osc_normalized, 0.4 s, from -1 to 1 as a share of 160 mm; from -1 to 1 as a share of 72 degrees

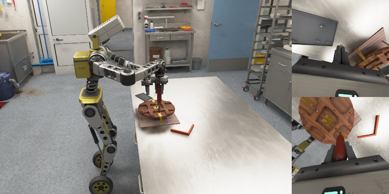R 471 -256 248, 0 0 -100, 87 -50 0, 31. L 433 127 67, 2 -38 -93, 52 -79 33, 2. Base. Camera 214 -1779 926, 10 90 -42, 99 -11 -1

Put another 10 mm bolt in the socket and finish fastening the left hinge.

[0.000, 0.000, 0.000, 0.000, 0.000, 0.000, 1.00, 0.002, -0.142, 0.072, -0.215, -0.240, -0.387, 1.00, 0.000, 0.000, 0.000]
